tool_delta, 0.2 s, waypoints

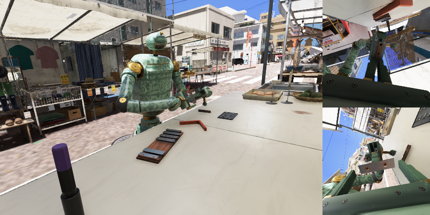R 190 236 1134, 66 0 75, 38 87 -33, 109. L 215 236 1162, -66 0 -75, 65 -51 -57, 8. Base. Camera 374, -1 25 97, 100 5 0

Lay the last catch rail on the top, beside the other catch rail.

R499502521500500500500 L500500499500501499492 B500500500
